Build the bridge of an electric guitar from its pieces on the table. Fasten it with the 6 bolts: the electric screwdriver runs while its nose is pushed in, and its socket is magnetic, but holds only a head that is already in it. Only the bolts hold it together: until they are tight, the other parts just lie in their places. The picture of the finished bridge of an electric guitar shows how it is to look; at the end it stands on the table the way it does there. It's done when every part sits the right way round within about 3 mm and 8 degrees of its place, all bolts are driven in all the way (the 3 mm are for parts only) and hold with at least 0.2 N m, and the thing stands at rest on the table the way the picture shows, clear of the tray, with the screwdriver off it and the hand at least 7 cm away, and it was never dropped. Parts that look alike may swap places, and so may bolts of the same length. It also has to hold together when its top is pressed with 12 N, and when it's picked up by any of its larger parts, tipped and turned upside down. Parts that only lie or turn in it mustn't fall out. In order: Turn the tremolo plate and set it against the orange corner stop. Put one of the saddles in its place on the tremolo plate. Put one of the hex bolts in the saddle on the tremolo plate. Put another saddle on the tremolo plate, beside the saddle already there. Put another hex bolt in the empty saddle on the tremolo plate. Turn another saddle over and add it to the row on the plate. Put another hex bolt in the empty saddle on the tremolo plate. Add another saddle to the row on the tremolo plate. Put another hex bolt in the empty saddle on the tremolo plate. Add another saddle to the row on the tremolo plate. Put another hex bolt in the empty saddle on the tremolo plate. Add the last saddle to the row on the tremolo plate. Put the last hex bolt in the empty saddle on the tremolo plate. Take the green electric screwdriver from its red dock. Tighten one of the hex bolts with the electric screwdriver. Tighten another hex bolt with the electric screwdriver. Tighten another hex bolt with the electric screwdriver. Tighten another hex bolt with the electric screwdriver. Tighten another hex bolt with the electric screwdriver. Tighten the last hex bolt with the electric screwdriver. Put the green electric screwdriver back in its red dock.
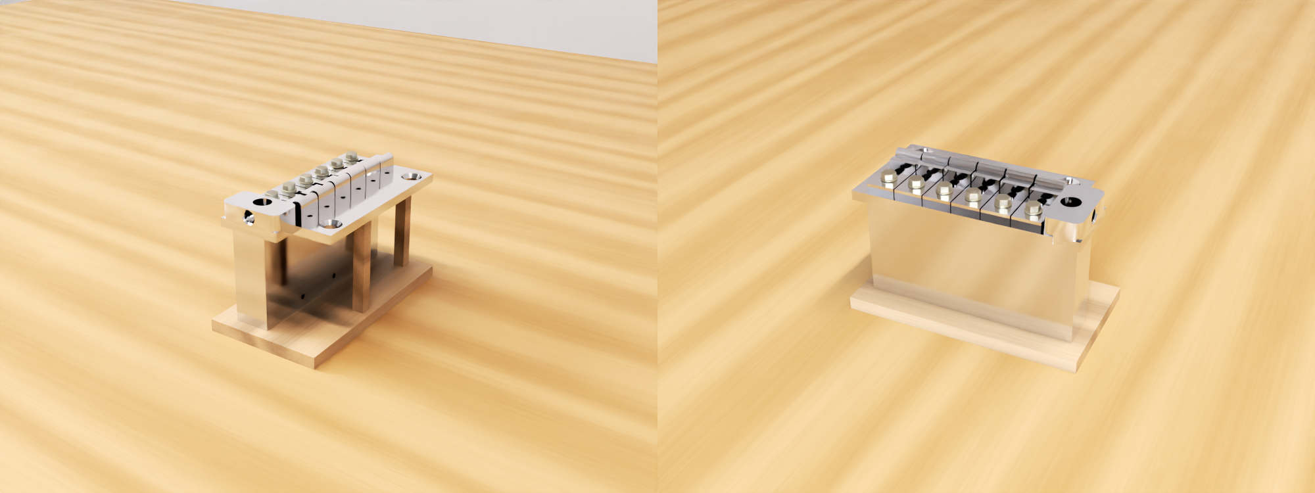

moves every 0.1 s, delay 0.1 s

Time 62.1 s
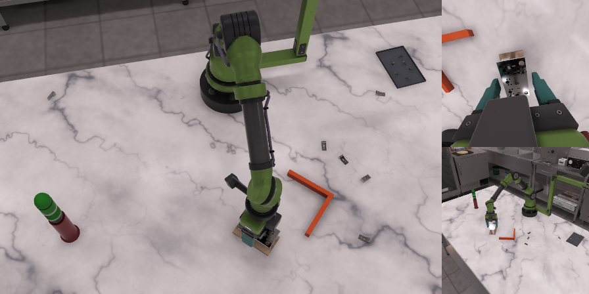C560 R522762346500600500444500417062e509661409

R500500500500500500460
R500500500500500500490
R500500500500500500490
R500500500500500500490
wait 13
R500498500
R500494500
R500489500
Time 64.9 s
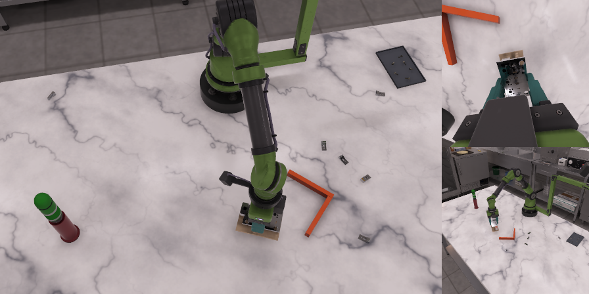C560 R523754350501600500482500402050e507656415

R506498511500466500500
R505501510500470500500
R504504509500474500500
R504508506500481500500
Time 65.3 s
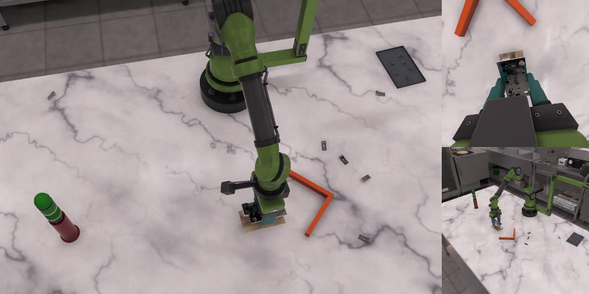C560 R526754355500600500529500404050e505655417

R503511504501488500500
R502512503501494500500
R500511501
R499508501
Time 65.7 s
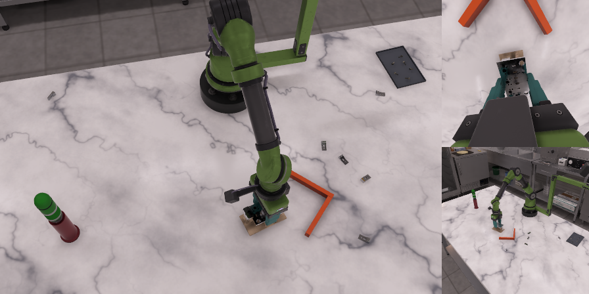C560 R527760357500600501545500410050e505656415

R499504500
R500501500
R500500500
hold
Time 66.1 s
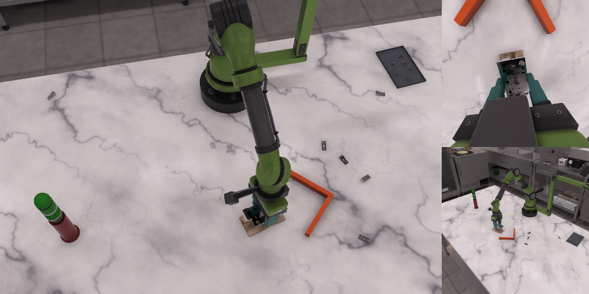C560 R526762357500600500544500410050e505657414

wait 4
R500502500500500500516
hold
hold
hold
R500500500
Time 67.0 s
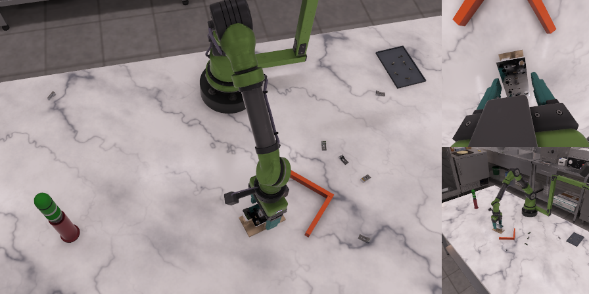C560 R526763357500600500544500410066e505657414

R500498500
R500494500
R500488500
R500482500
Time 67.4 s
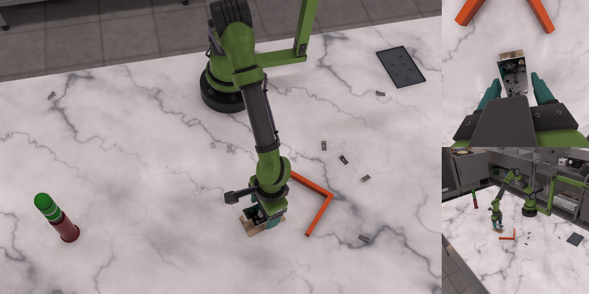C560 R526761357500600500544500410066e505657414

R500480500
R500480500
R500484499
R500490499
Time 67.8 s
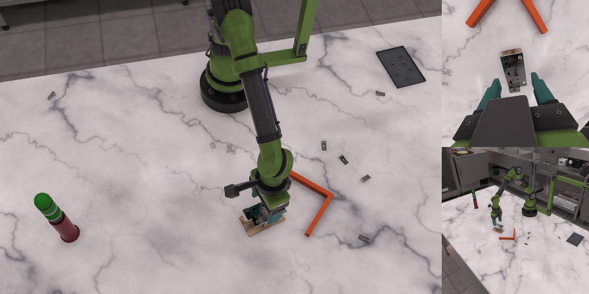C560 R526752357500600500544500410066e505654418

R500495500
hold
hold
R500500500
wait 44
R504500504500500499500
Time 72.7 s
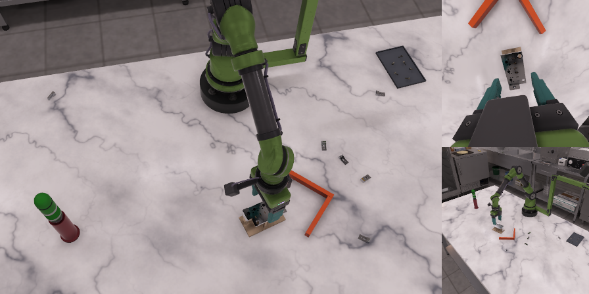C560 R526750357500600500544500410066e505653420

R508501508500502499473
R516501515501504498500
R524501523502505497500
R531503529501506496500
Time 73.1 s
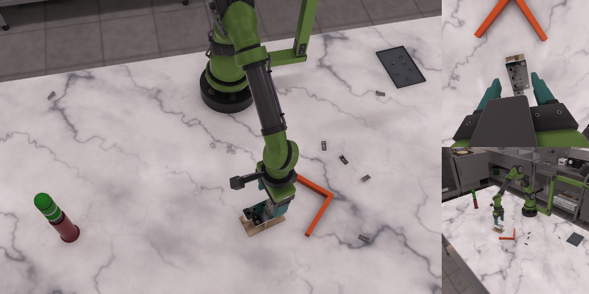C560 R532751362502600501541500409066e505652421

R536505533502508495500
R538506535502509495500
R538508536502508495500
R538509536502508495500
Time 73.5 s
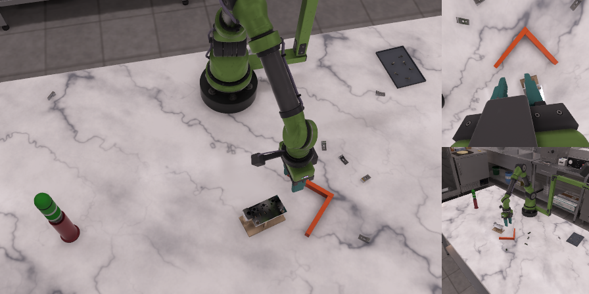C560 R547753376509600503530500404039e509649427

R537510536501508495500
R537511535501508495500
R537512534501508495500
R536514534501508495500
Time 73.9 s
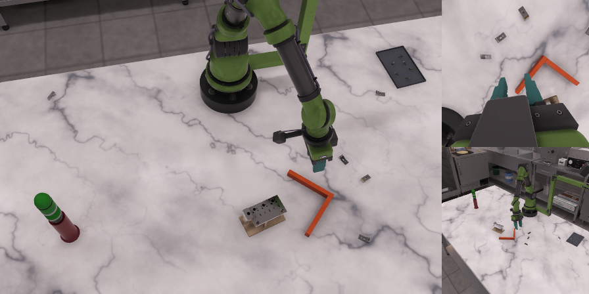C560 R563758392517599503518500402039e513648431

R535516534501508495500
R532516530501507495500
R527515526500506496500
R520510520500505497500
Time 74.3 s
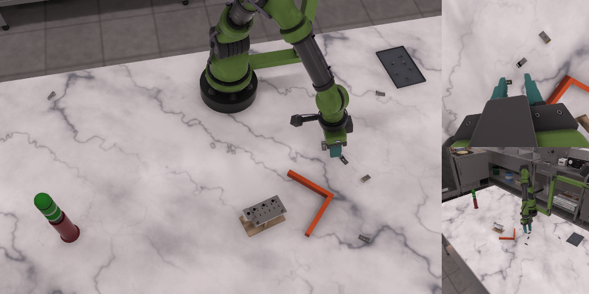C560 R577764406523597502507500400039e520649431

R513506513500503498500
R507503506
R503501502
hold
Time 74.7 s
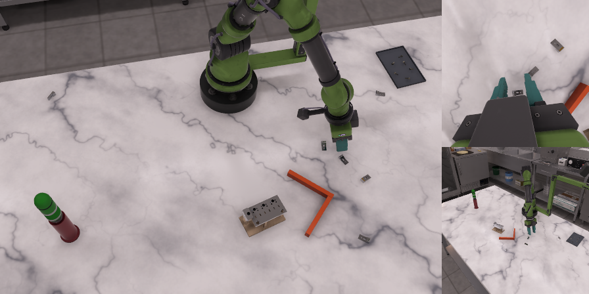C560 R582767411525597501503500400039e524650431

hold
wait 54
R497500500500501502500
R491501500500501504500
R485503500500501508500
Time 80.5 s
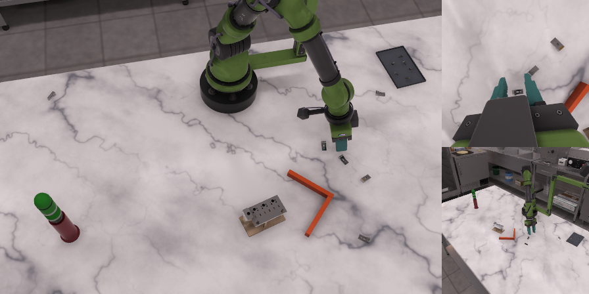C560 R581767411524597501502500400039e524650431

R479506501501502512500
R477508501500502514500
R478510502500502513500
R484510502500502509500
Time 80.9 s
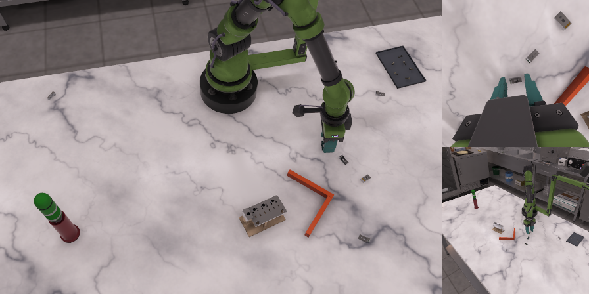C560 R572770411507600500500500400039e527650433

R492509501500501505500
R497507500
R499505499
hold
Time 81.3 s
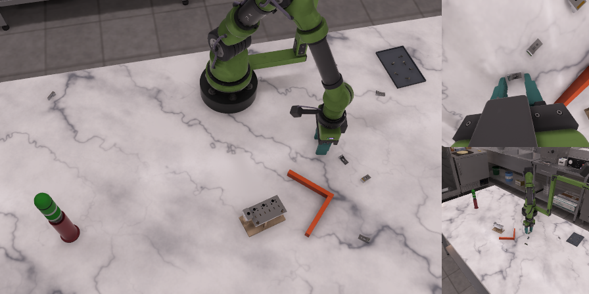C560 R569773411500600500498500400039e530651433

hold
R500500500500500500461
hold
hold
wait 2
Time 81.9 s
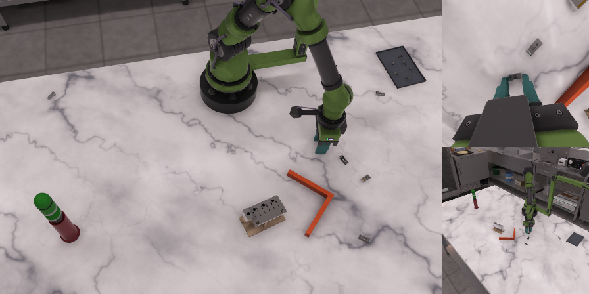C560 R569774411500600500498500400027e531652432

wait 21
R500499501
R500496501
R500491500500501500500
R499486499500502500500
